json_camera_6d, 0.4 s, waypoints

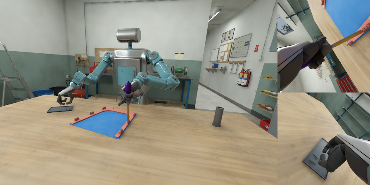R -516 89 888, -2 99 15, -90 5 -43, 0, tips 17 37 107, 18 58 108, 6 43 74. L -43 43 631, 23 58 -78, 97 -4 26, 0, tips 65 -96 79, 21 -30 76, 5 -27 63. Base. Camera 353, 4 -97 -24
{"right": {"position": [-0.516, 0.089, 0.888], "rotation": [0.429, 0.143, -0.892, -0.903, 0.045, -0.428], "gripper": 0.000, "thumb": [0.017, 0.037, 0.107], "index": [0.018, 0.058, 0.108], "middle": [0.006, 0.043, 0.074]}, "left": {"position": [-0.043, 0.043, 0.631], "rotation": [-0.117, 0.814, 0.569, 0.966, -0.040, 0.255], "gripper": 0.000, "thumb": [0.065, -0.096, 0.079], "index": [0.021, -0.030, 0.076], "middle": [0.005, -0.027, 0.063]}, "base": [0.000, 0.000, 0.000]}

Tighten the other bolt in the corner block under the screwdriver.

{"right": {"position": [-0.517, 0.090, 0.888], "rotation": [0.430, 0.140, -0.892, -0.903, 0.045, -0.428], "gripper": 0.000, "thumb": [0.017, 0.036, 0.107], "index": [0.018, 0.057, 0.108], "middle": [0.006, 0.044, 0.074]}, "left": {"position": [-0.043, 0.050, 0.632], "rotation": [-0.111, 0.818, 0.564, 0.966, -0.045, 0.255], "gripper": 0.000, "thumb": [0.064, -0.095, 0.080], "index": [0.021, -0.030, 0.068], "middle": [0.006, -0.032, 0.057]}, "base": [0.000, -0.001, 0.000]}
